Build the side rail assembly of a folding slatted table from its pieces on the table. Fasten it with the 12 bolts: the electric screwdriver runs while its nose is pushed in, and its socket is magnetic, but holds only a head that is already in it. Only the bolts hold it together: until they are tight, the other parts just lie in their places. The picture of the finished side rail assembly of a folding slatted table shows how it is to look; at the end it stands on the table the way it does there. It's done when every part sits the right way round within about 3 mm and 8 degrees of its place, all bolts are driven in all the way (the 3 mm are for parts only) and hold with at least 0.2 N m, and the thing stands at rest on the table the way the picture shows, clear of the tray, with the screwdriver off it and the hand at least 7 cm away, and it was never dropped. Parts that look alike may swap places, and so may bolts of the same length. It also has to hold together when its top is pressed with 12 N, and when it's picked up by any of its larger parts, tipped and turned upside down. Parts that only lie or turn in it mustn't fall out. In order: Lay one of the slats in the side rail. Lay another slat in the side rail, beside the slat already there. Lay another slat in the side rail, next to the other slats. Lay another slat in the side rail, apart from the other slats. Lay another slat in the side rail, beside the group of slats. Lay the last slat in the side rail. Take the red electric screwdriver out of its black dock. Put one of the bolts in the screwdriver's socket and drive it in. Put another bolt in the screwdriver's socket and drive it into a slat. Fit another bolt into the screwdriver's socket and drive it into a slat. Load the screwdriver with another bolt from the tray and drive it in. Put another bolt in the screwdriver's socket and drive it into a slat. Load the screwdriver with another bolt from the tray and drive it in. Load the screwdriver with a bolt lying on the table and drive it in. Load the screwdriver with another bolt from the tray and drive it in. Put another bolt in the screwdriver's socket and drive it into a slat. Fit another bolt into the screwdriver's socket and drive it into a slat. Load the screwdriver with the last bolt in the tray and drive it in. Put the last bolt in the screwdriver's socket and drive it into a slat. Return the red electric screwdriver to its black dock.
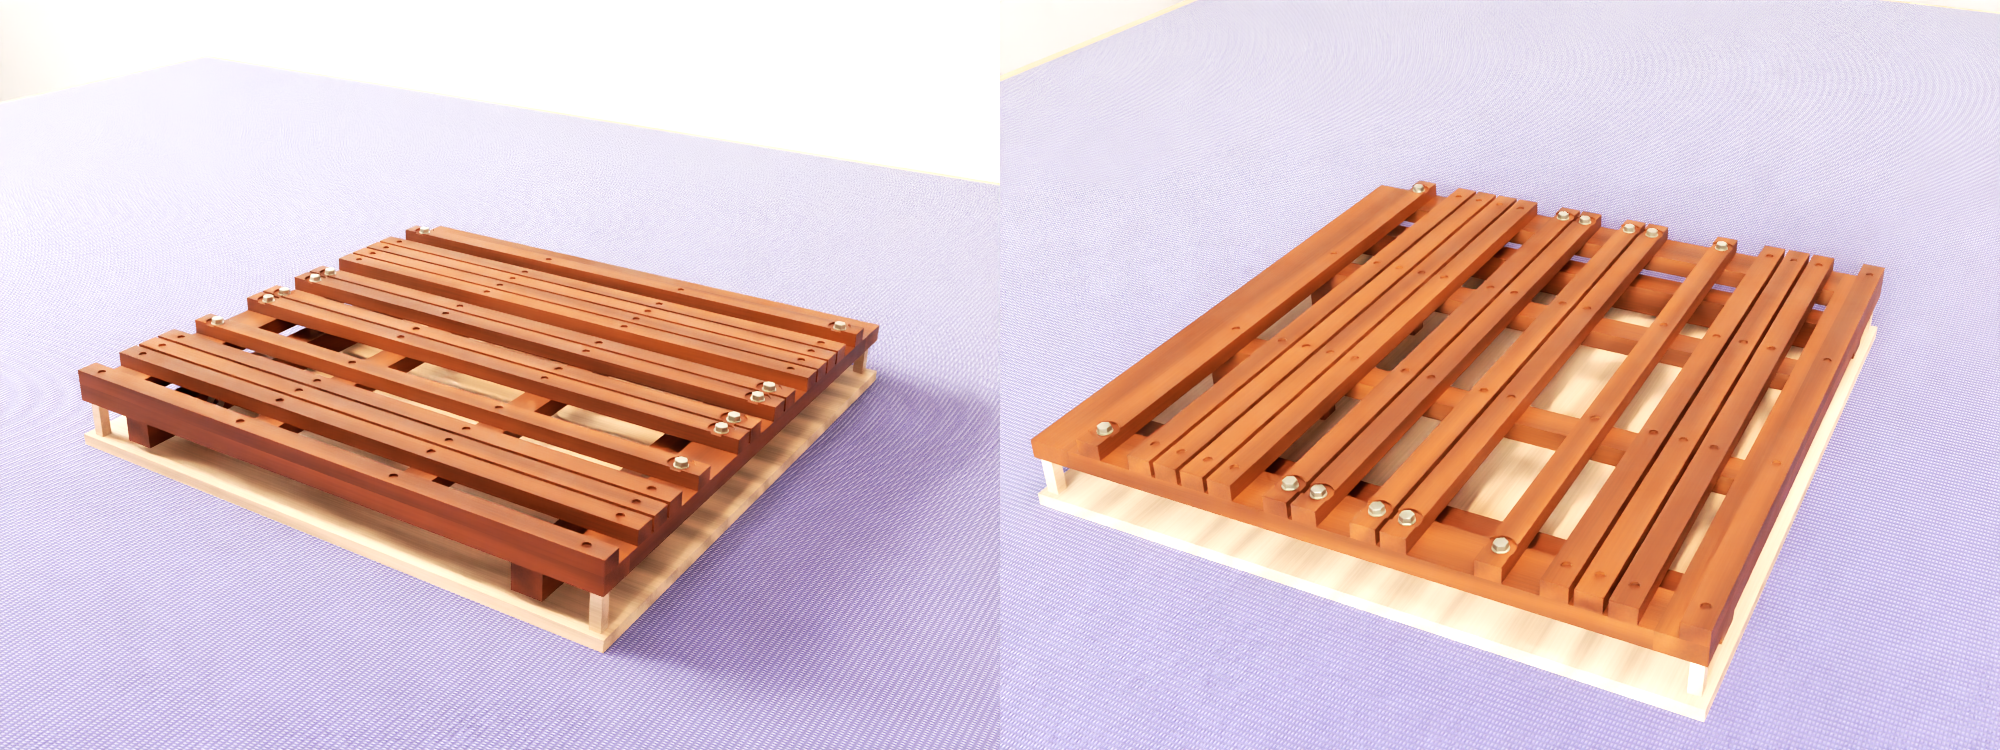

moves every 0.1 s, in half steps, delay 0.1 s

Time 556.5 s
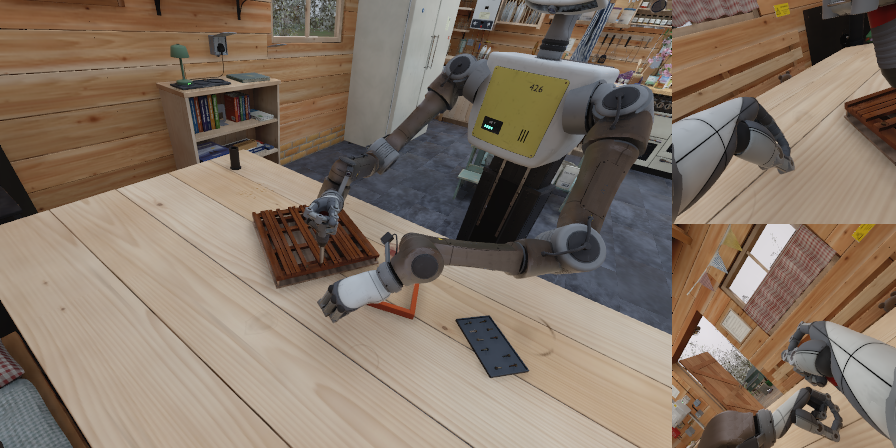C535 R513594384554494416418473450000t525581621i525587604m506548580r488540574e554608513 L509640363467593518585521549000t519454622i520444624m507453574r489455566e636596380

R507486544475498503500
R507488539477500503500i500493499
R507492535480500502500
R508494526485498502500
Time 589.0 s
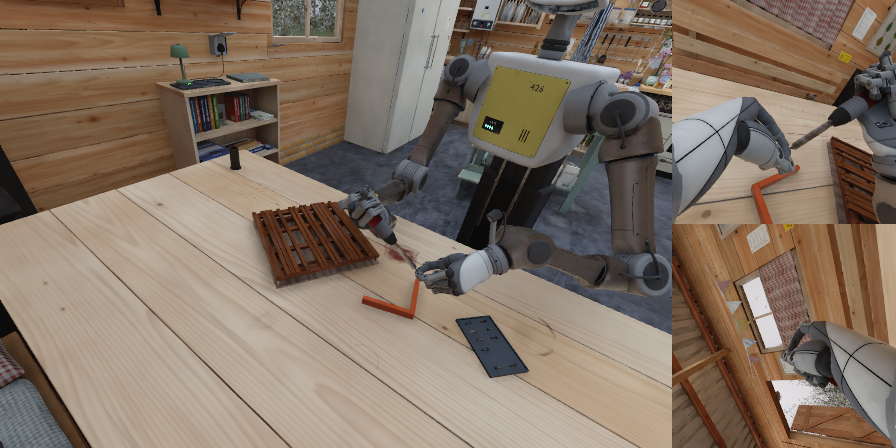C535 R529573387525415454418506443000t525581621i525586604m506547579r488539573e578617500 L557619376428556542552503586000t519456622i520444623m507451568r489453560e691616388

L502498508510486494500t499492497
L501498505511488493500t499492496
L501498503514494492500t499492496
L501498503517502491500t499492496
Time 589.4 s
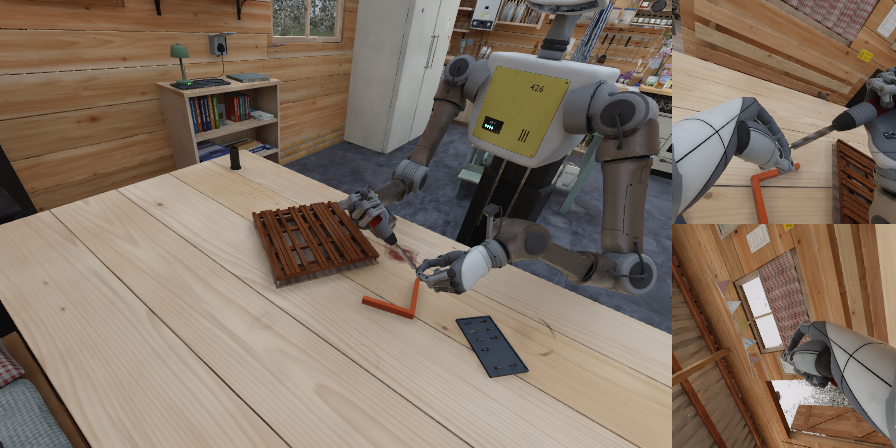C535 R529573387525415454418506443000t525581621i525586604m506547579r488539573e579617500 L557619376427556539543493590000t519455622i520444623m507451568r489453560e688618390

L499498502516508493500t499492496
L500498500513512494500t499492496i501506497
L500498500513514494500t499492496
L500498500513512494500t499492496
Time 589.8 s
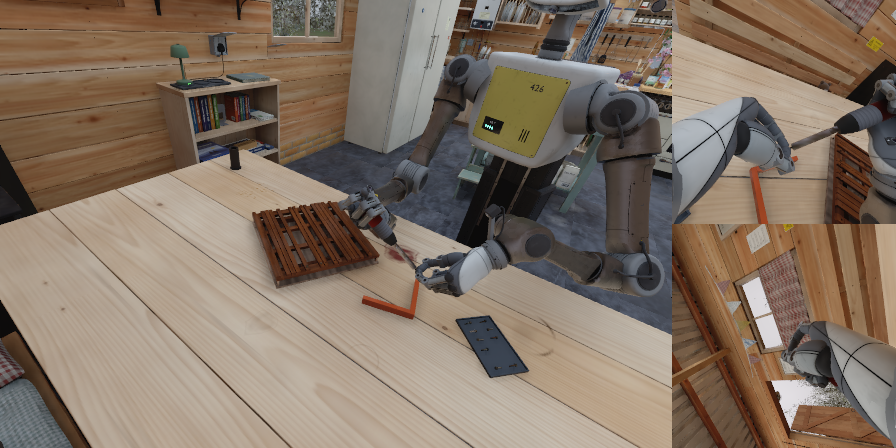C535 R529573387525415454418506443000t525581621i525586604m506547579r488539573e578617500 L557619377431554548547482587000t519455622i520444623m507451568r489453560e688615385

L500498500513512494500t499492496
L500498500513512494500t499492496e495464457
L500496500513514494500t499492496
L500498500513514494500t499492496
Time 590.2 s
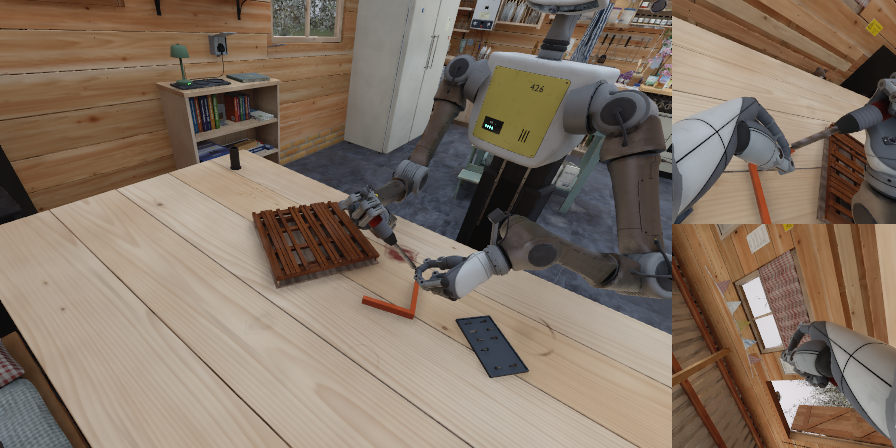C535 R529573387525415454418506443000t525581621i525586604m506547579r488539573e578617500 L557619377439551561554470579000t519455622i520444623m507451568r489453560e688607375

L498498499513512494500t499492496
L500498500511512493500t499492496
L500496500511512493500t499492496
L498498499513512494500t499492496
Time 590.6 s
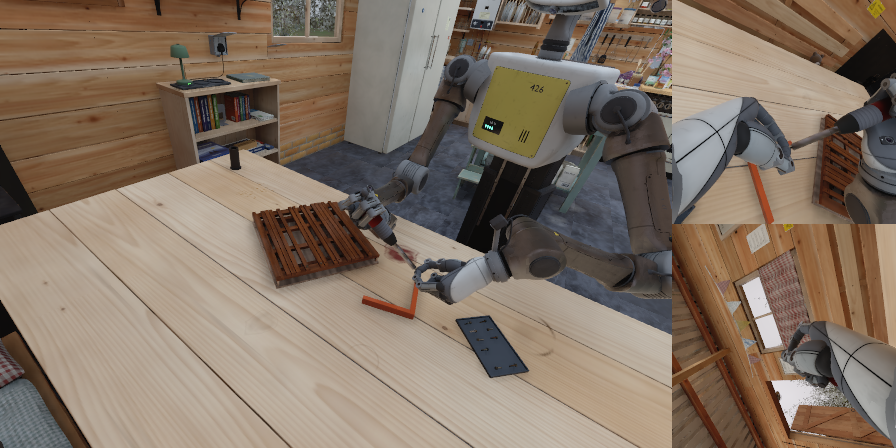C535 R529573387525415454418506443000t525581621i525586604m506547579r488539573e578617500 L557619377447548570559462571000t519455622i520444623m507451568r489453560e687602371

L498498499512512496500t499492496
L500498500512512496500t499492496
L500498500513512494500t499492496
L500498500513514494500t499492496
